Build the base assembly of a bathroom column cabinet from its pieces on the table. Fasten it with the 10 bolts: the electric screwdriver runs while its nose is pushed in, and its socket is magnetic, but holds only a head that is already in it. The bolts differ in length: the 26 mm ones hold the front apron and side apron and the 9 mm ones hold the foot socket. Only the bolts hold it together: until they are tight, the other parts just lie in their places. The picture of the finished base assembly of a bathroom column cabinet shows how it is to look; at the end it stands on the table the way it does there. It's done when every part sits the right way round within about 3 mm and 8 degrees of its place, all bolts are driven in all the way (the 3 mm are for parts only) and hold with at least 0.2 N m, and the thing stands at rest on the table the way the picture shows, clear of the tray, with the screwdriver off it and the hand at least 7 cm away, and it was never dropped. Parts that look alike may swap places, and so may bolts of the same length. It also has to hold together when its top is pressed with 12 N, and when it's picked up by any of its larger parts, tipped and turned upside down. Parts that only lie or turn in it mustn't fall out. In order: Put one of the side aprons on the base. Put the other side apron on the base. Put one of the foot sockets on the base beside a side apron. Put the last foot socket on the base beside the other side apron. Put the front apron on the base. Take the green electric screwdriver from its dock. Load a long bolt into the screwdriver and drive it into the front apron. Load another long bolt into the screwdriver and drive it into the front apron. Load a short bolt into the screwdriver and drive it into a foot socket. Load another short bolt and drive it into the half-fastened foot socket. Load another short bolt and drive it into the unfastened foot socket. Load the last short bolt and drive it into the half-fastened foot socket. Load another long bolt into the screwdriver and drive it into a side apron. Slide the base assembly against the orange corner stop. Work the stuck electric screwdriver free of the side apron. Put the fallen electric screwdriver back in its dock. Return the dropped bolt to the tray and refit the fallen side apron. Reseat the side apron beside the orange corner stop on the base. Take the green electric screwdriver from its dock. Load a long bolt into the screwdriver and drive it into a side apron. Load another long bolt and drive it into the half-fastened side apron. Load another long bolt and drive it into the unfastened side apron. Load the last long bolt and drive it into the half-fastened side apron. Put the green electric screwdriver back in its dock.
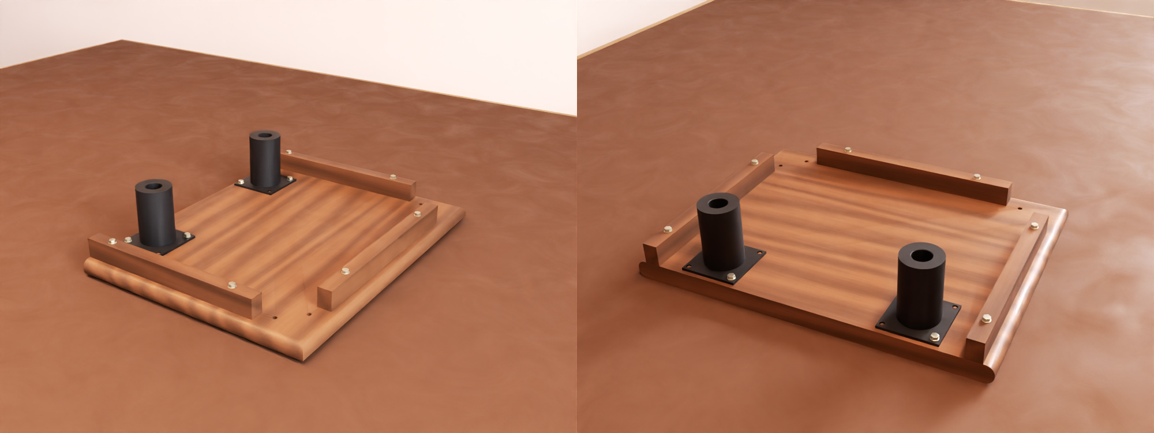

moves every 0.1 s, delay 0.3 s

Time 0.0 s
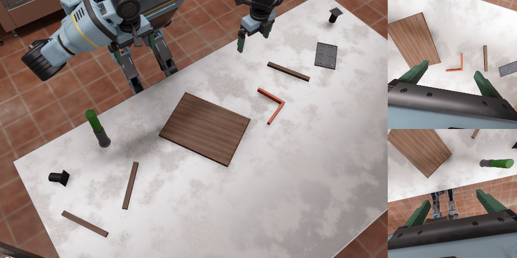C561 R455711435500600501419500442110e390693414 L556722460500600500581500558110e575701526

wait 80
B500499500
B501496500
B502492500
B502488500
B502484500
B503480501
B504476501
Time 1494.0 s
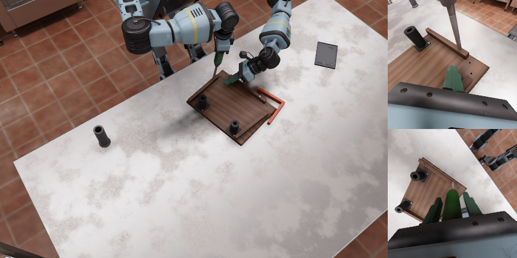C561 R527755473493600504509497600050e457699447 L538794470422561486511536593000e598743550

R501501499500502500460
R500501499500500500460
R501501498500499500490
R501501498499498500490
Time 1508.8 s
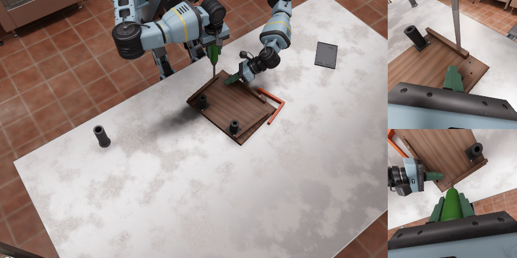C561 R523755475507600496404506474032e450703444 L538794470422561486511535593000e598744550

R501499499506546499500e498498500
R501499499506545498500 Le499504501
R501499499506545498500e498498500
R501499498506546498500
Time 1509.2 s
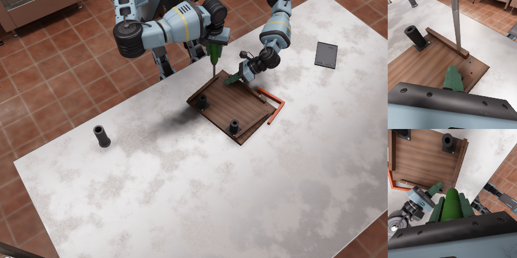C561 R523755475506600495410507542033e450702445 L538794470422561486511535593000e597742550

R501501497506546498500
R501500498505545498500e498498500
R501500498505546498500
R500499498504546498500
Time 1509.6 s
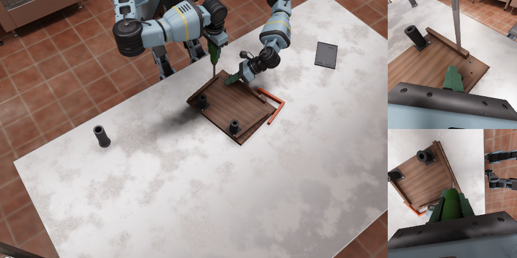C561 R523755475505600496458506590033e450701445 L538794470422561486511535593000e597743550

R499499497504542499500
R499499497503512500500
R499500495502478501500e495502499
R499500496501462501500
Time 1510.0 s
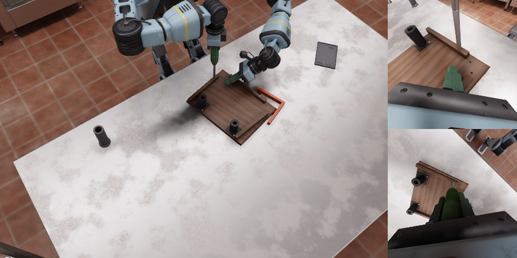C561 R523755475506600497525502597033e450700445 L538794470422561486511535593000e597743550

R499500495502459501500
R500500495502458501500
R500500495502458501500
R501500494503458502500e499504499
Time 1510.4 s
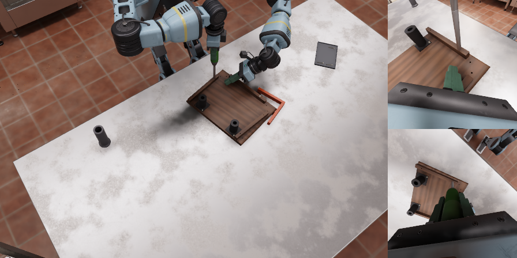C561 R523754475506600499495502600033e449701445 L538794470422561486511535593000e597742550

R501500495503459502500
R501501495503459502500
R501500495504458503500
R502500495504458503500e505504501
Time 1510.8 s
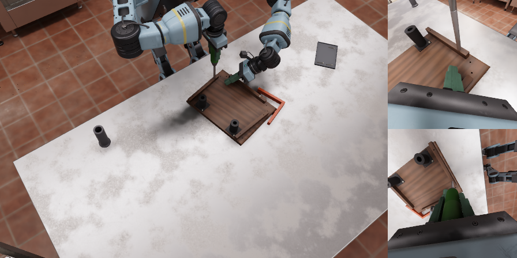C561 R524754473506600502437502578033e449703444 L538794470422561486511535593000e598743550

R502500496504458504500 Le498502500
R502500496504459504500e509503501
R503500497504459504500
R504500497504458505500
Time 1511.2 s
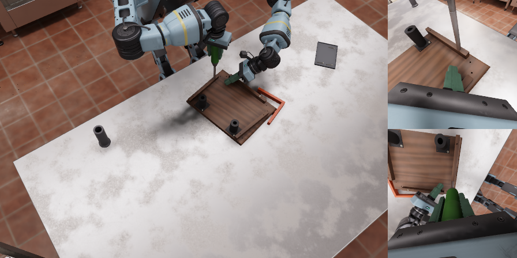C561 R524754473504600503403504526033e450705444 L538794470422561486511535593000e597743550

R504500497504458506500
R504500497504459506500e513501503
R504500498504459505500
R503500498504459505500
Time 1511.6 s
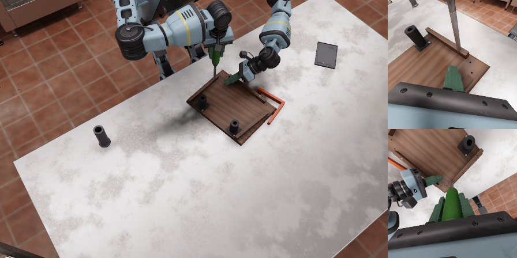C561 R525754473501600503407502464033e453706445 L538794470422561486511536593000e597743550

R504500499503460505500
R503500498504474505500
R503500497504491505500
hold
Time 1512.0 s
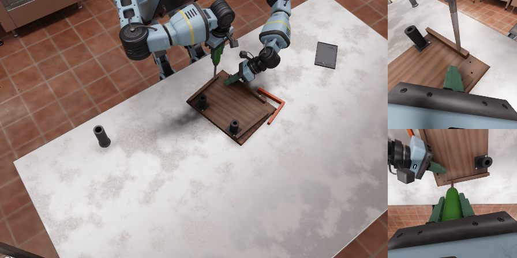C561 R526754474498600501445500417033e456706446 L538794470422561486511536593000e597743550

hold
hold
hold
hold
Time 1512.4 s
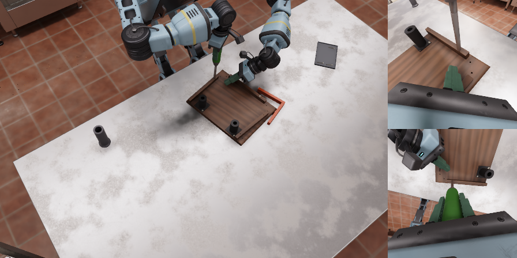C561 R526754474497600500458499409033e457707446 L538794470422561486511536593000e597743550

hold
hold
hold
hold
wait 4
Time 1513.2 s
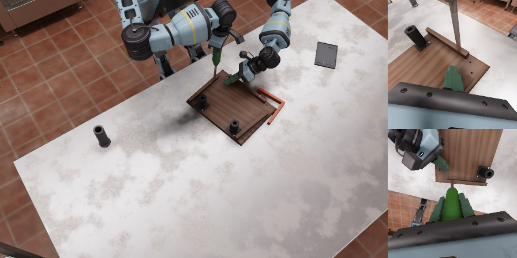C561 R526754474497600500458499409033e457707446 L538794470422561486511536593000e597743550

hold
hold
hold
hold
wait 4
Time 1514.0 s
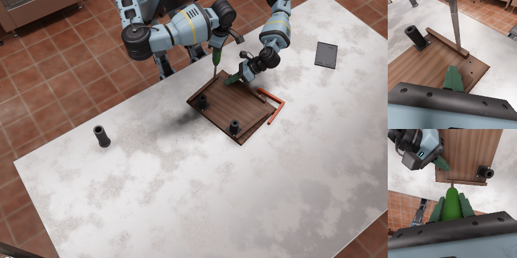C561 R526754474497600501458499409033e457707446 L538794470422561486511536593000e597743550

hold
hold
hold
hold
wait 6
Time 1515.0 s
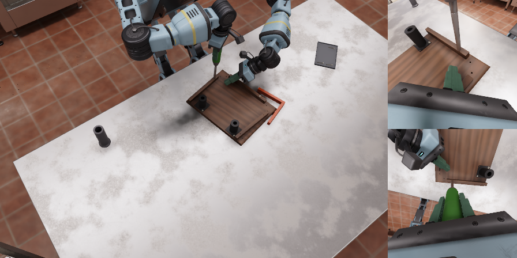C561 R526754474497600501458499409033e457707446 L538794470422561486511536593000e597743550

hold
hold
hold
hold
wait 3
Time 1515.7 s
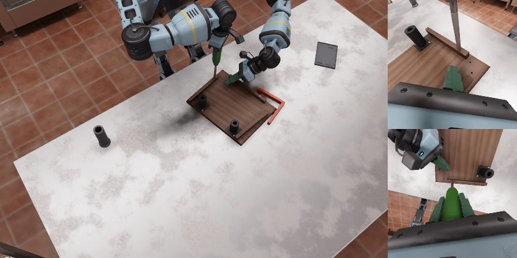C561 R526754474497600501458499409033e457707446 L538794470422561486511536593000e597743550

hold
hold
hold
hold
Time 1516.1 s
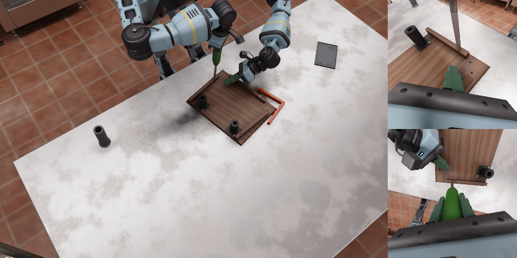C561 R526754474497600501458499409033e457707446 L538794470422561486511536593000e597743550

hold
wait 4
R502500497503500503500
R500500499502499501500
R500500499502500500500
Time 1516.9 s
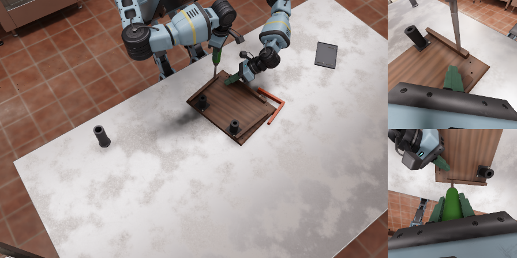C561 R526754474497600501458499409033e457707446 L538794470422561486511536593000e597743550

R500501499502500500500
R499501500502499499500
R498501499501500499500
R498501500501500499500
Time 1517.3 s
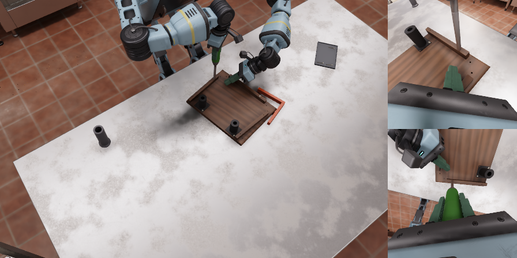C561 R526754474499600500458499409033e455707445 L538794470422561486511536593000e597743550

R497501500501500498500
R496501501500499498500
R496500501500499498500
hold
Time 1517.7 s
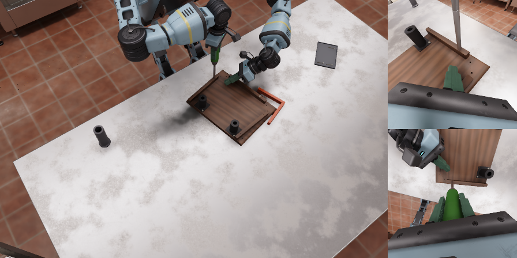C561 R525754475503600498458500409033e452707445 L538794470422561486511535593000e597743550

R499501499
R499501499
R498501500502500503500
hold
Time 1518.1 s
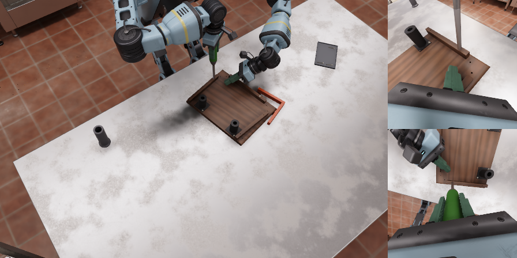C561 R524754475507600497459500409033e450707444 L538794470422561486511535593000e597743550

hold
hold
hold
hold
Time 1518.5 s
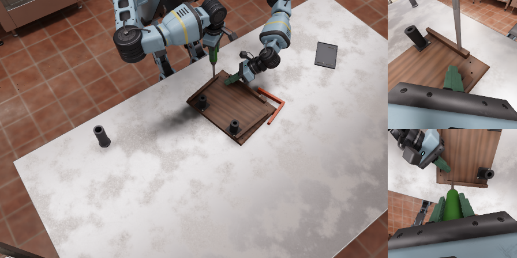C561 R524754475508600497459500409033e450707444 L538794470422561486511535593000e597743550

hold
R498502500
R498501500
hold
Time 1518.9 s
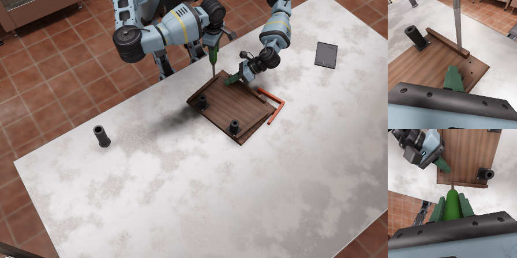C561 R524754475508600497458501409033e450708444 L538794470422561486511535593000e597743550

hold
R498502500
R498501500
hold
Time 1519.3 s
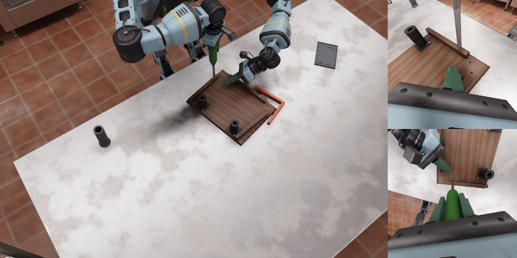C561 R524754475508600497459501409032e450708444 L538794470422561486511535593000e597743550

hold
hold
hold
hold
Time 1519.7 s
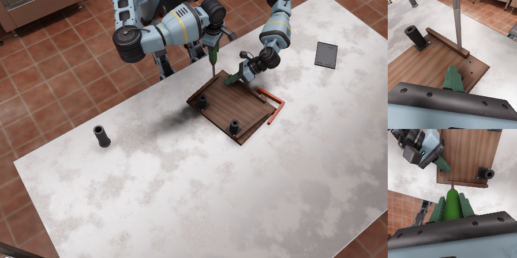C561 R524754475507600498459501409032e450708444 L538794470422561486511535593000e597743550

hold
hold
hold
hold
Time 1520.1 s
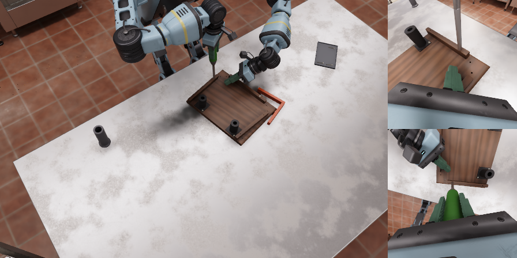C561 R523754475508600497459501409033e450708444 L538794470422561486511535593000e597743550

hold
hold
hold
R499501500
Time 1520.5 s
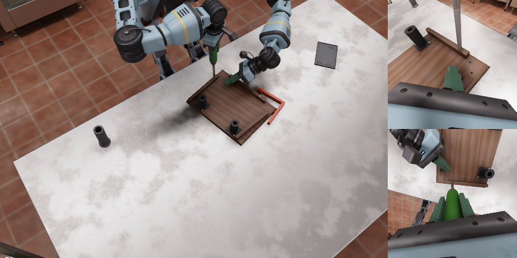C561 R524754475507600498459501409032e450708444 L538794470422561486511535593000e597743550

hold
hold
hold
L502509503
